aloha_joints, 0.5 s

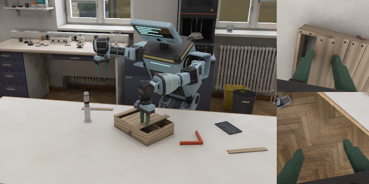R joints 119 75 -64 122 -77 111 -31, 396 -369 992, 0 0 -100, 98 -18 0, 70. L joints 127 23 -103 49 -79 85 14, 684 255 880, 2 -1 -100, -18 -98 1, 34. Torso joints 346. Base. Camera 1858 1143 1643, -73 -58 -37, -63 78 1
[2.225, 0.409, -1.798, 0.861, -1.382, 1.478, 0.245, 0.31, 2.083, 1.303, -1.121, 2.125, -1.351, 1.929, -0.536, 0.63, 0.346, 0.000, 0.000, 0.000]

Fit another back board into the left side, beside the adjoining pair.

[2.207, 0.408, -1.800, 0.861, -1.387, 1.460, 0.246, 0.26, 2.083, 1.303, -1.121, 2.125, -1.351, 1.929, -0.536, 0.63, 0.346, 0.000, 0.000, 0.000]
